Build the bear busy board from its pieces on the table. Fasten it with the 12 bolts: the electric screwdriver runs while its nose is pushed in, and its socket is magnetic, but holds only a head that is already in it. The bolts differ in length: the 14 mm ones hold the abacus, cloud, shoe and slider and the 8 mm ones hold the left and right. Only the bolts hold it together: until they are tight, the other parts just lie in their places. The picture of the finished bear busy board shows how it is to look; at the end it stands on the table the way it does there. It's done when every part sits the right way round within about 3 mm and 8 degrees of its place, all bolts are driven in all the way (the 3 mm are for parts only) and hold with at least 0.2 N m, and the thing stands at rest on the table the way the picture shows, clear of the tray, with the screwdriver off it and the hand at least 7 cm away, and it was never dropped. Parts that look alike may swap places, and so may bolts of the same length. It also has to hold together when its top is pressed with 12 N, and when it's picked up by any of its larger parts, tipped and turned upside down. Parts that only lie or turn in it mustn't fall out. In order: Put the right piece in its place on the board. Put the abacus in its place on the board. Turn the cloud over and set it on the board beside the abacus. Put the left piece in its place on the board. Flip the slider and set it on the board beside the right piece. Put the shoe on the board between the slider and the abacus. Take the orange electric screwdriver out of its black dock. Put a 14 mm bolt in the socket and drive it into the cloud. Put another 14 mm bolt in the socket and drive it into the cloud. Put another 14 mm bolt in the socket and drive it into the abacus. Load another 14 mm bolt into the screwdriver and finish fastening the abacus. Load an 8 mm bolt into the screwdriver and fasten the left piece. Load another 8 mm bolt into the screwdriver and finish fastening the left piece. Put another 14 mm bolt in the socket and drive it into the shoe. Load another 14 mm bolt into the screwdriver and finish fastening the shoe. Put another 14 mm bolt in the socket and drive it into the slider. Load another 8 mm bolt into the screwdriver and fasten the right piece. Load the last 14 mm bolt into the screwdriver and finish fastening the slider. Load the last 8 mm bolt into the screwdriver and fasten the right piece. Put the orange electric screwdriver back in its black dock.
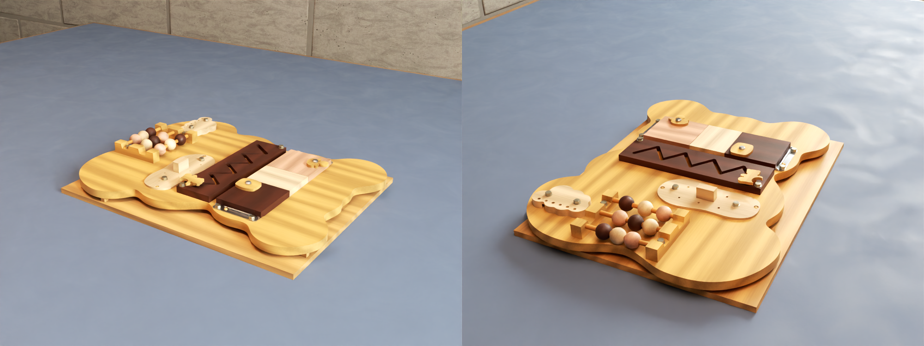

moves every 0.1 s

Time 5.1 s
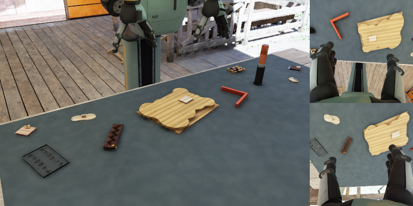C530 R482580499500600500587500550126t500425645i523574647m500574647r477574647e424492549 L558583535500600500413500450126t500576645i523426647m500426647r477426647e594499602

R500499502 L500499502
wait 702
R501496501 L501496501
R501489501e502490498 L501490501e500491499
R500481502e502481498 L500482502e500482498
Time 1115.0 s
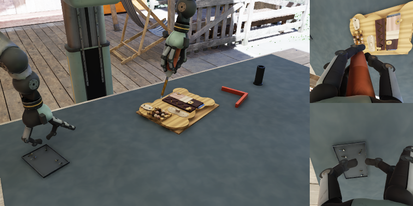C530 R403651449503600502568496573016t500482629i523600631m500516631r477603629e346539477 L520608512480597487583524550027t500515644i523500646m500470647r477499645e567511583

R500518500499498501500 L523511520502500496500
R500515502 L515520515
L509522507501500499500
L505522504
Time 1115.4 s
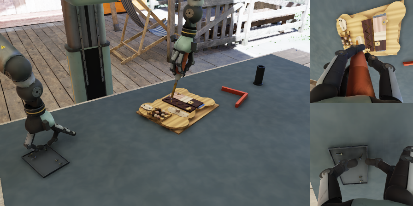C530 R403657449501600502567498575016t500482629i523600631m500516631r477603629e349541477 L528616518484598489584519551027t500515644i523500646m500470647r477499645e568514587

L502521503500500499500
L500514502
R500499501 L499505502
hold
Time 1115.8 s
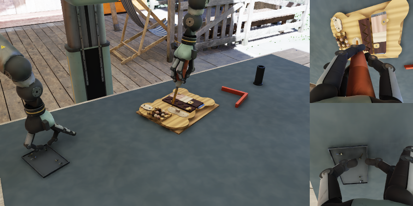C530 R403656449502600502567498574016t500482629i523600631m500516631r477603629e349541477 L529622518485598490584519551027t500515644i523500646m500470647r477499645e568517586

L500498501
hold
hold
hold
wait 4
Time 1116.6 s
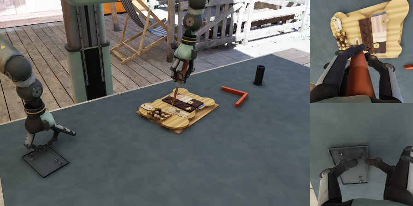C530 R403657449502600502567498574016t500482629i523600631m500516631r477603629e349541477 L529622518485598490584519551027t500515644i523500646m500470647r477499645e568517586

hold
hold
hold
hold
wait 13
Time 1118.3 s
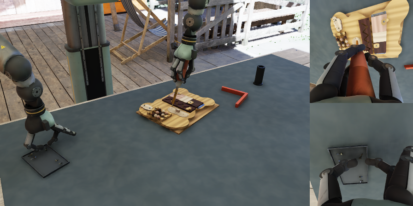C530 R403657449502600502567498574016t500482629i523600631m500516631r477603629e349541477 L529622518485598490584519551027t500515644i523500646m500470647r477499645e568517586

hold
hold
hold
hold
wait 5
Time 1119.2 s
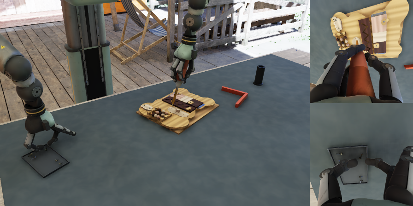C530 R403657449502600502567498574016t500482629i523600631m500516631r477603629e349541477 L529622518485598490584519551027t500515644i523500646m500470647r477499645e568517586

hold
hold
hold
hold
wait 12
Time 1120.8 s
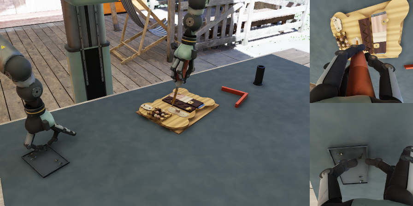C530 R403657449502600502567498574016t500482629i523600631m500516631r477603629e349541477 L529622518485598490584519551027t500515644i523500646m500470647r477499645e568517586

hold
hold
hold
hold
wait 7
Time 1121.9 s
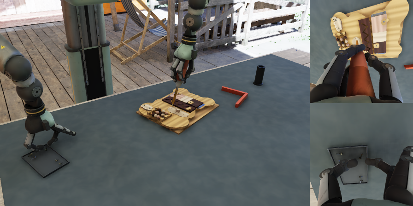C530 R403657449502600502567498574016t500482629i523600631m500516631r477603629e349541477 L529622518485598490584519551027t500515644i523500646m500470647r477499645e568517586

hold
hold
hold
hold
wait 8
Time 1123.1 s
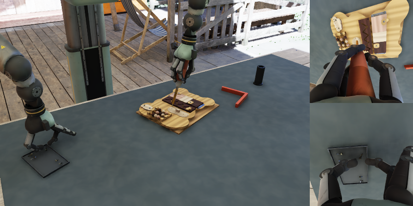C530 R403657449502600502567498574016t500482629i523600631m500516631r477603629e349541477 L529622518485598490584519551027t500515644i523500646m500470647r477499645e568517586

hold
hold
hold
hold
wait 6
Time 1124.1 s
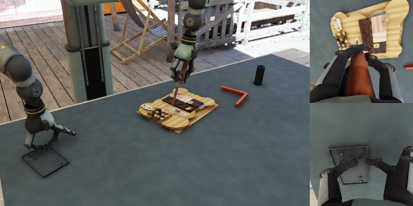C530 R403657449502600502567498574016t500482629i523600631m500516631r477603629e349541477 L529622518485598490584519551027t500515644i523500646m500470647r477499645e568517586

hold
hold
hold
hold
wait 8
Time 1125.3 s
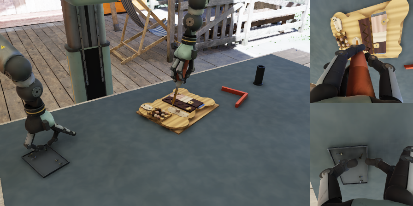C530 R403657449502600502567498574016t500482629i523600631m500516631r477603629e349541477 L529622518485598490584519551027t500515644i523500646m500470647r477499645e568517586

hold
hold
hold
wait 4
L500499501
